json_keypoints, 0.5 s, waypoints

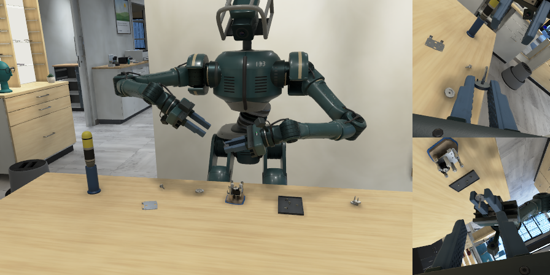R 451 -108 236, -2 82 -58, -95 17 28, 40. L 446 -29 175, -1 -96 -29, -90 -11 41, 18. Base. Camera 1529 118 530, -94 -19 -28, -19 98 -3
{"right": {"points": [453.7, -206.4, 305.5, 479.5, -113.4, 228.2, 423.0, -103.2, 244.7]}, "left": {"points": [446.9, 86.2, 209.5, 428.4, -30.9, 182.8, 462.9, -26.5, 167.0]}, "base": [0.0, 0.0, 0.000]}

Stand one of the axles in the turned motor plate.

{"right": {"points": [453.7, -206.5, 305.5, 479.4, -113.5, 228.3, 422.9, -103.3, 244.7]}, "left": {"points": [445.6, 52.3, 210.0, 426.1, -65.1, 187.1, 459.1, -64.3, 179.6]}}
